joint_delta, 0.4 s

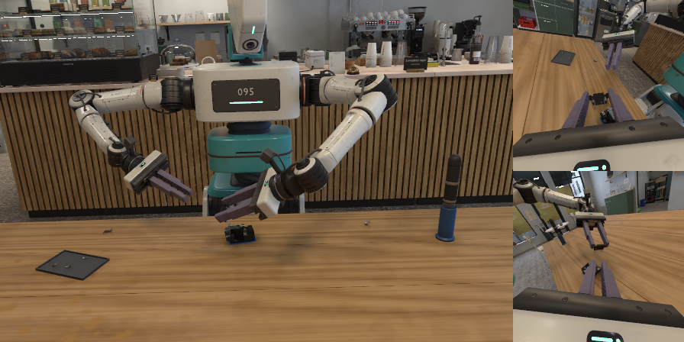R joints -67 80 35 135 -25 18 -72, 359 -165 129, 47 82 -31, 71 -57 -42, 13. L joints 97 21 -125 75 0 59 -86, 441 -50 119, -38 -80 -46, -91 23 35, 46. Torso joints 289. Base. Camera 1406 72 552, -94 -4 -33, -3 100 -4

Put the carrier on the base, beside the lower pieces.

R532414538523189593832500 L532494485539461459552490 T504 B500500500
